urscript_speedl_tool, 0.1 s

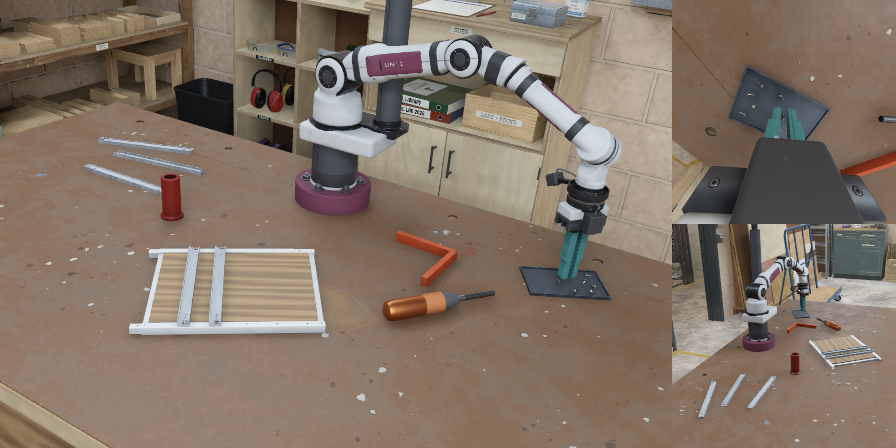R 467 653 1127, 0 100 0, -93 0 -36, 9. Camera 690, 3 46 89, 100 -6 0

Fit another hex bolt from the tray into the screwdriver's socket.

speedl(in_tool([-0.016, 0.000, 0.030, 0.00, 0.00, 0.00]), a=5)
rq_move(225)
